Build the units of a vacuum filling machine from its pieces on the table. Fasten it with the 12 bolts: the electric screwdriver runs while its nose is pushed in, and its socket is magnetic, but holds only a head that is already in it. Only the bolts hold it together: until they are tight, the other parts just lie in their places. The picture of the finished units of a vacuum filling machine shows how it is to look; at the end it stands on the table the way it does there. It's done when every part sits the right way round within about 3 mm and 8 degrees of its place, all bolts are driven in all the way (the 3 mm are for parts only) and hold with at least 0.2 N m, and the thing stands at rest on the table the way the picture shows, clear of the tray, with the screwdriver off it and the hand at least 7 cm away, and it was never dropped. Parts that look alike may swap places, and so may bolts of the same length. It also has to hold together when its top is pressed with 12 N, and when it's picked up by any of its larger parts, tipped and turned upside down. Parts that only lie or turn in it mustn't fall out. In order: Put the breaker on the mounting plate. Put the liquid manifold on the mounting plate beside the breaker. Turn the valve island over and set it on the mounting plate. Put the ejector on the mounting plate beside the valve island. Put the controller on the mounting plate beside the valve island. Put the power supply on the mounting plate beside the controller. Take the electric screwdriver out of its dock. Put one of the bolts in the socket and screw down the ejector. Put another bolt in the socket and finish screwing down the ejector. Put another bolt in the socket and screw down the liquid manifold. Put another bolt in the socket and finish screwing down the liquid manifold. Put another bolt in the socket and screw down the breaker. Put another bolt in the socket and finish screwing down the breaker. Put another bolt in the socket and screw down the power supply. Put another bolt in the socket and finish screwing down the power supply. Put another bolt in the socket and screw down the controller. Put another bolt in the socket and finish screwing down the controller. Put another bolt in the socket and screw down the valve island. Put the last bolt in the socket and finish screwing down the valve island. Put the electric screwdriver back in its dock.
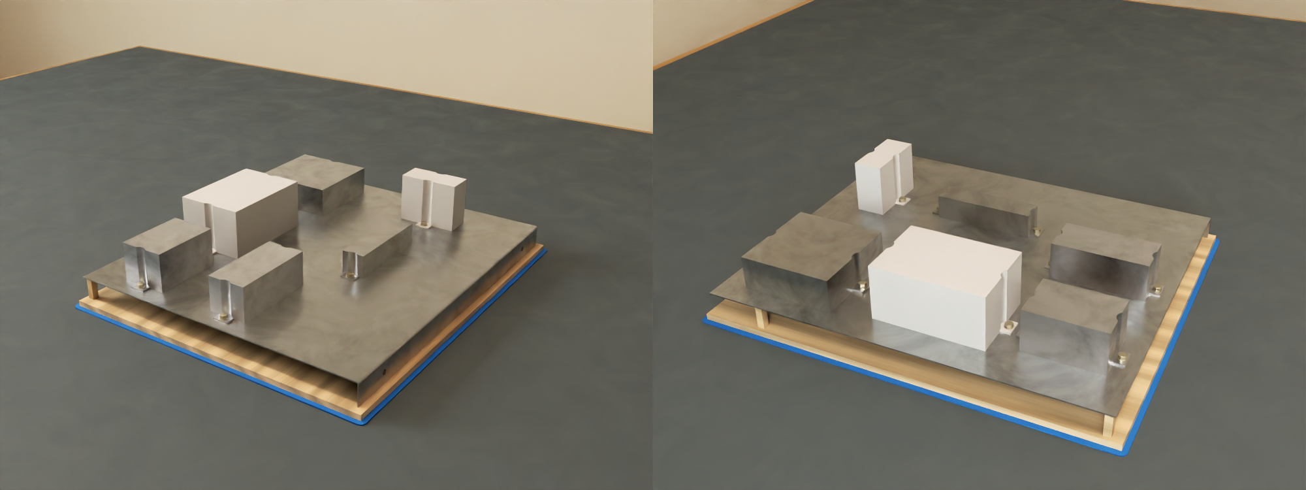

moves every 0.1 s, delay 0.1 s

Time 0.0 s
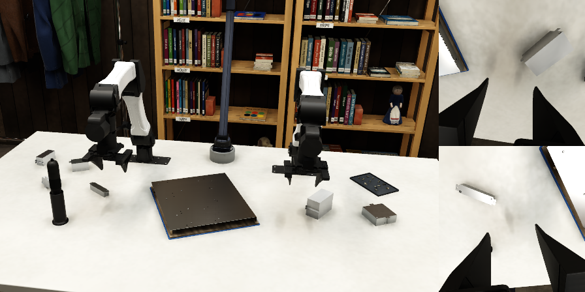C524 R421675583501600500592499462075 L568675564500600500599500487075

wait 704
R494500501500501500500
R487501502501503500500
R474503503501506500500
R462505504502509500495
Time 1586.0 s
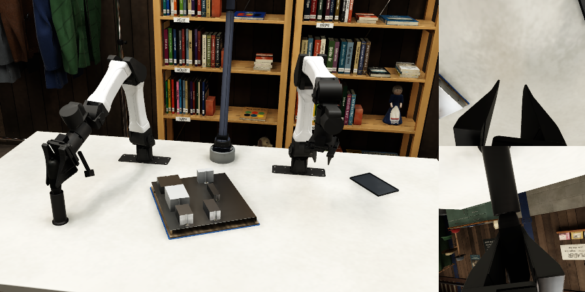C524 R383672548467543416593501464032 L588669591501600502591500459040

hold
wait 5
R499494497498500500528
R500497499499500500500
R501499500500500500500
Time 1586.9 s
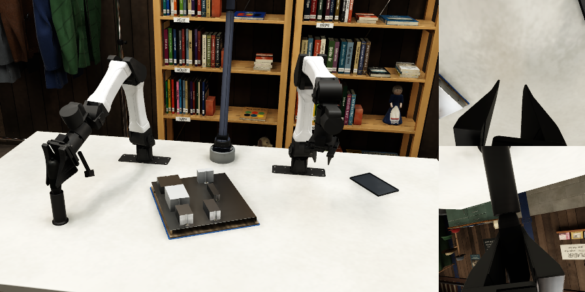C524 R383671548467543416593501464043 L588669591501600502591500459040

R501501501
hold
R502499503
R503496506
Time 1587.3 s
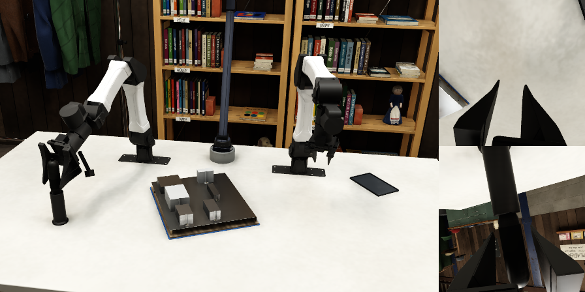C524 R383672548467544416593501464060 L588669591501600502591500459040

R506493512
R509490518
R510489523
R510488525
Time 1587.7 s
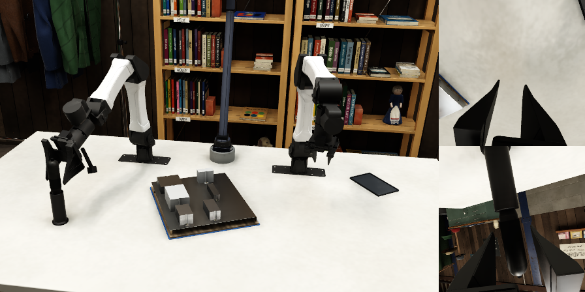C524 R385669553467543416593501464060 L588669591501600502591500459040

R511489525
R511489524
R509492519
R506495513
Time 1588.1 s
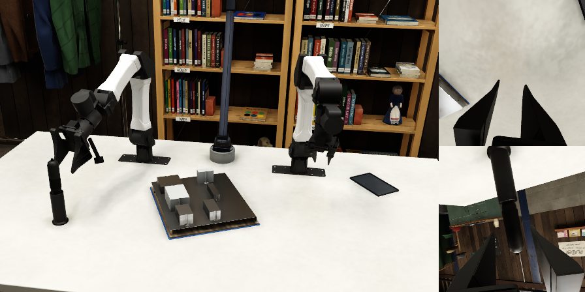C524 R389664562467543416593501464060 L588669591501600502591500459040

R503498507
R502499504
hold
R500500501
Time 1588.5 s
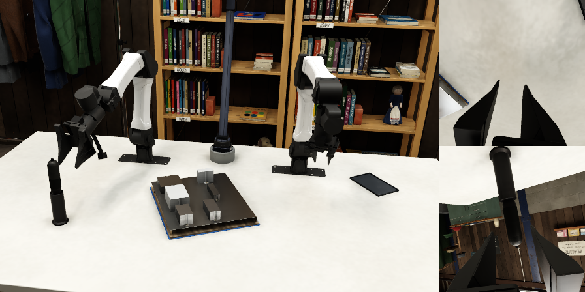C524 R390663565467543416593501464060 L588669591501600502591500459040

hold
hold
hold
hold
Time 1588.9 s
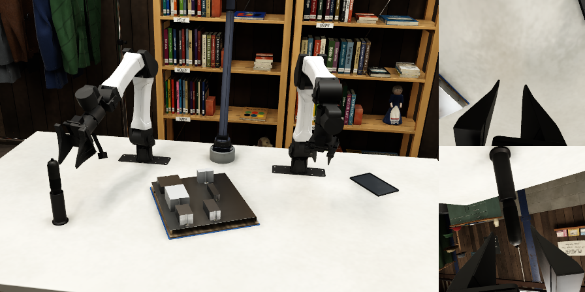C524 R390663565467543416593501464060 L588669591501600502591500459040

hold
hold
hold
hold
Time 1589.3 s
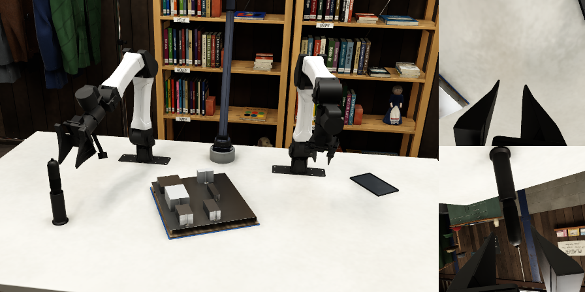C524 R390663565467543416593501464060 L588669591501600502591500459040

done
